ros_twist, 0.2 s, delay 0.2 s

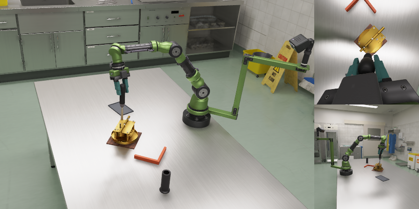R 320 -346 263, 12 25 -96, 89 -46 -1, 38. Camera 1715 333 1079, -82 -28 -50, -36 93 7

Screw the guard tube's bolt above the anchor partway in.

twist: {linear: {x: 0.000, y: 0.000, z: 0.000}, angular: {x: 0.00, y: 0.00, z: 0.00}}
gripper: {position: 0.000}
